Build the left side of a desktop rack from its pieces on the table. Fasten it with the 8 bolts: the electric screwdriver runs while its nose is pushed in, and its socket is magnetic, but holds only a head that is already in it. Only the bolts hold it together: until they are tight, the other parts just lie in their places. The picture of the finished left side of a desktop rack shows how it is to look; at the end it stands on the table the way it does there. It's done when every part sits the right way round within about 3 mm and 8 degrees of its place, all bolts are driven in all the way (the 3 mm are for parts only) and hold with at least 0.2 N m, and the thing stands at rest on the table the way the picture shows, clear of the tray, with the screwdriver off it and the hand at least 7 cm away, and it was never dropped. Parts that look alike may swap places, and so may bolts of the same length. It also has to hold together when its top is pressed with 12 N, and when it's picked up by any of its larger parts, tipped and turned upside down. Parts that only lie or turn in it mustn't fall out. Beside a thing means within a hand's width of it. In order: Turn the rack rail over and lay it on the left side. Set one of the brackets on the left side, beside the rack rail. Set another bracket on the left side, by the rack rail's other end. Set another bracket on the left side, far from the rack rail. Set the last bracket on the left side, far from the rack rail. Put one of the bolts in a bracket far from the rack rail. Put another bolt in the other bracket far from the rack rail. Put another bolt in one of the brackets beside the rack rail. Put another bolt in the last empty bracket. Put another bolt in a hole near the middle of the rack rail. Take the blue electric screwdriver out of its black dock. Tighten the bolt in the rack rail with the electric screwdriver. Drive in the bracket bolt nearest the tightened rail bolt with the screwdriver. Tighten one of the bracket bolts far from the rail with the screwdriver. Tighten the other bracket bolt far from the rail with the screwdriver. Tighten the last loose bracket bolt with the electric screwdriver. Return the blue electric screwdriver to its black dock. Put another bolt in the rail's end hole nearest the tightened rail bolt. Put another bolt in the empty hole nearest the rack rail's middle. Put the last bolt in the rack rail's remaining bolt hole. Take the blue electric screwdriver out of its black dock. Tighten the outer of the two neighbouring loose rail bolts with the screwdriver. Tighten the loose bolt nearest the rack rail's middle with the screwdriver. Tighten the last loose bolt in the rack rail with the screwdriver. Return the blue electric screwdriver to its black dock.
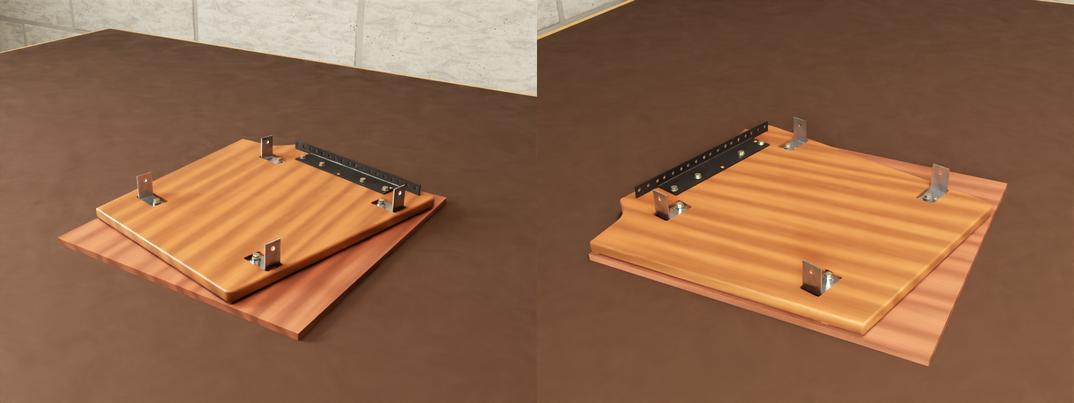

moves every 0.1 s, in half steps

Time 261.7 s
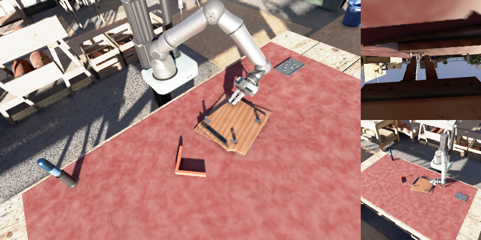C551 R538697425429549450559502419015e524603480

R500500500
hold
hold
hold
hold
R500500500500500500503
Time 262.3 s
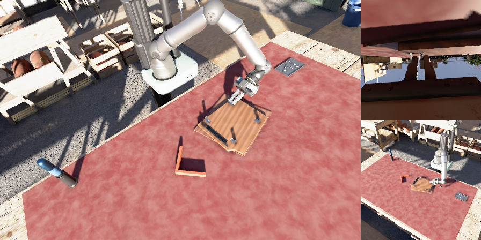C551 R538697425429549450559502419012e524603480

hold
R500500500500500500497
hold
hold
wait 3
R500500500500500500503
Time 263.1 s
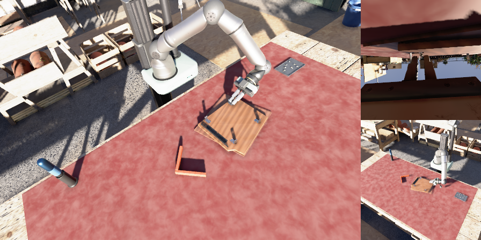C551 R538697425429549450559502419012e524603480

hold
R500500500500500500497
hold
hold
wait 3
R500500500500500500503
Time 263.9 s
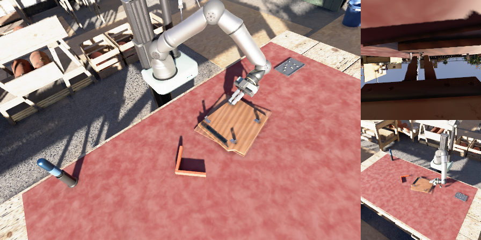C551 R538697425429549450559502419011e524603480

hold
R500500500500500500497
hold
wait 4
R500500500500500500503
hold
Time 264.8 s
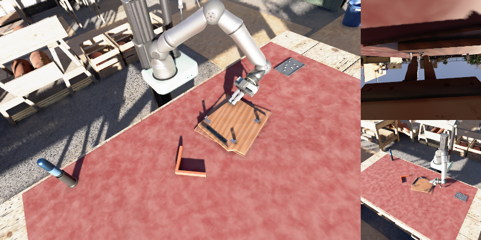C551 R538697425429549450559502419014e524603480

R500500500500500500497
hold
hold
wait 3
R500500500500500500503
hold
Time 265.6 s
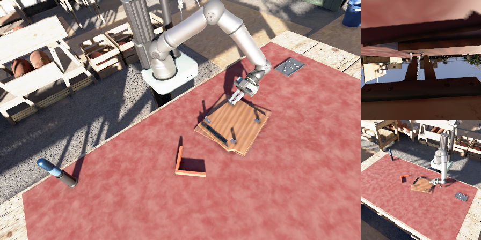C551 R538697425429549450559502419013e524603480

R500500500500500500496
hold
hold
hold
hold
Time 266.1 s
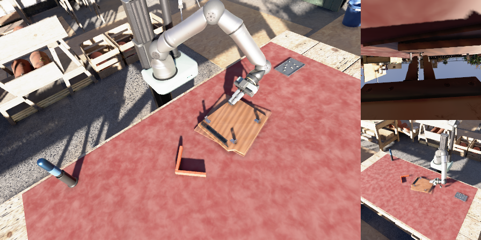C551 R538697425429549450559502419009e524603480

hold
hold
hold
hold
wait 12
R500496500
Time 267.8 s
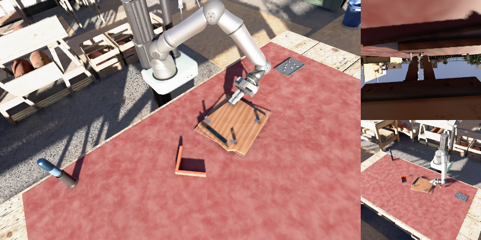C551 R538697425429549450559502419009e524603480

R500480498
R506466503502498500500
R527466521507490495500
R551474538513480492500
R569484548517474490500
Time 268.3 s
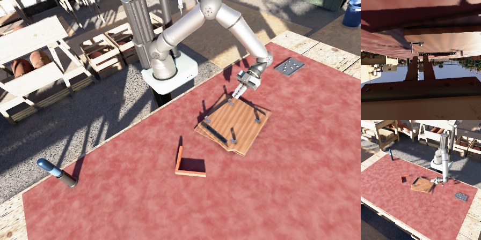C551 R544690429435554447565504424009e521597483

R579496551517470490500
R581500550515468490500
R583502550513468490500
R583502548511468491500
R581506548509466491500
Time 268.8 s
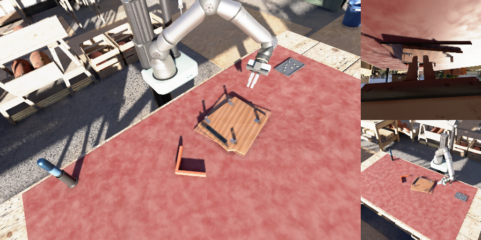C551 R567689443457567439585506447009e521595489

R579502551507464491500
R579498551505464491500
R581498550503464494500
R581500550501466494504
R583500550499466494500
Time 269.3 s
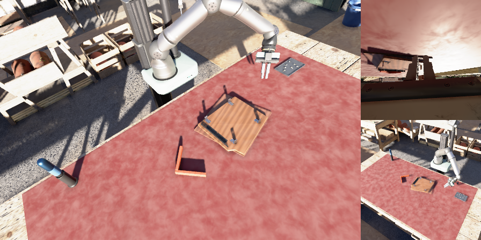C551 R589689458484572432598502479013e524597496

R583500550497464494500
R583498548495464495500
R583496548493464495500
R581500548491464495500e517526522
R581504550489466495503
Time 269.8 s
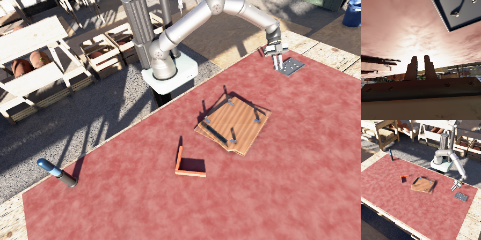C551 R612689471511568428599497512013e528603503

R581504552487466496500
R581502554483466496497
R579504553483468496500
R574512547483472496500
R552528532487480496500
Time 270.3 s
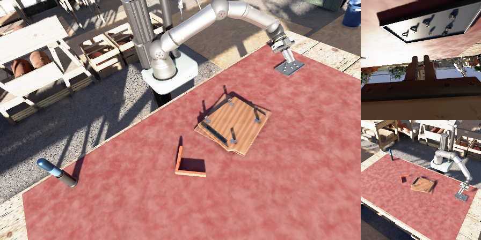C551 R633691485535557426591498541011e535616513

R528540515492488497500
R510536503
R502526500
R498516500
R498510498
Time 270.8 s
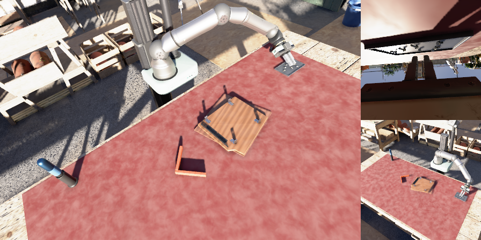C551 R637699487539554426589499546011e537622515

hold
hold
hold
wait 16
R500506500500502500500
R500512500500504500500
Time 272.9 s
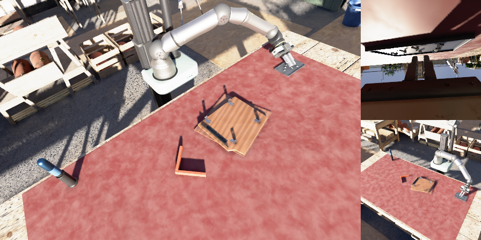C551 R637700487539554425589499546011e537623515

R502514500500504500500
R502510498
R500506500500502500500
R500502500
hold
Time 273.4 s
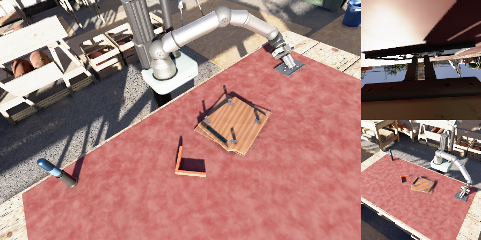C551 R637702487537554424590499543011e538626516

hold
R500500500500500500497
hold
R500500500500500500497
hold
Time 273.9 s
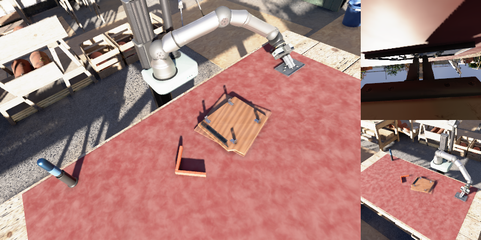C551 R637702487537554424590499543006e538626516

hold
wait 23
R500494500
R500478500
R495458495500500502500
R483440480505500505500
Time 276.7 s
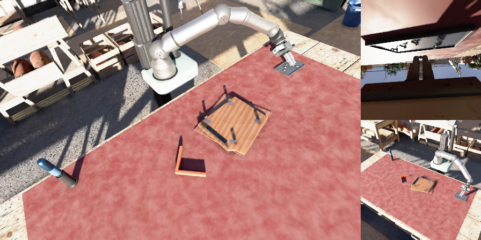C551 R636696486537555425590500544006e537623515

R467440460511498509500
R452464440519498510500
R442490427524498513500
R440500423524498515500
R440498425524498515500
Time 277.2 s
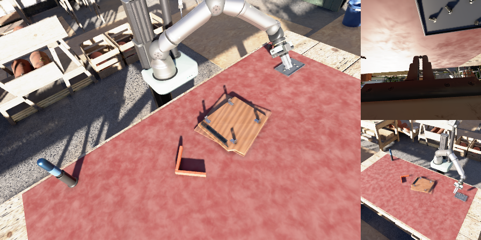C551 R622689468531572437589501546006e527602500

R440500425524498515500e460458420
R440504423524498515500
R440504425524498515500
R443502429524498515500
R441500429524496513500
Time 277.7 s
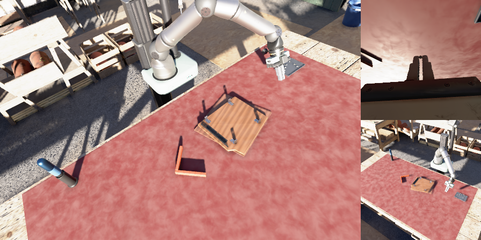C551 R605689448521587456588503548006e516593479

R442498427524496513500
R440498423524498515500
R442502423524498513500
R440502423524496513500
R440502425524496513500
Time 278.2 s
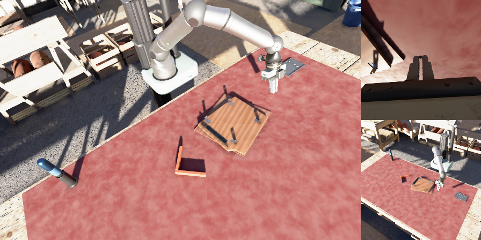C551 R588689427511597477585503552006e504592460

R438502427526496513500
R436498427524496513500
R438496427524496513500
R443496429524496513500
R440500425526498513500
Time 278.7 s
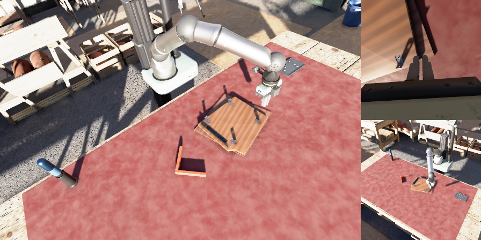C551 R571688408499600501583501556006e495599444

R443508429524498511500
R455522443517498508500
R469532462511498507500
R486532482
R496526497
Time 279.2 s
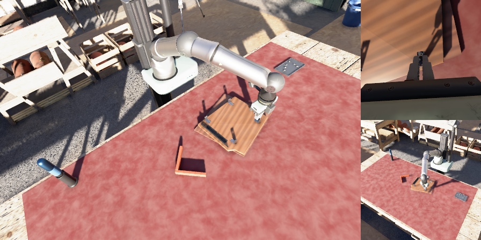C551 R562694396493599513582499557006e493610434

R500516502500500500500
R500508500
hold
R500500500
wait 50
R500502500
R502504500
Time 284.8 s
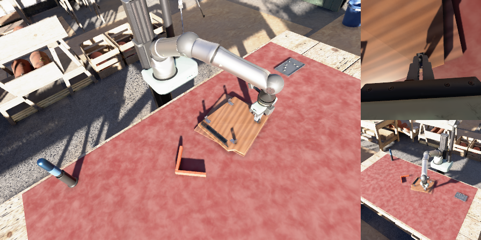C551 R562696396493599513582499557006e493611434

R502506500
hold
hold
hold
R498502502
hold
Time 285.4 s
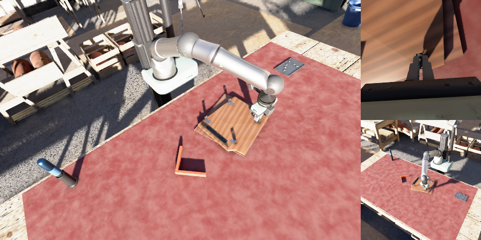C551 R563697397493599513582499557006e493611433

R498504500
R498506500
hold
R500504500
R500504500
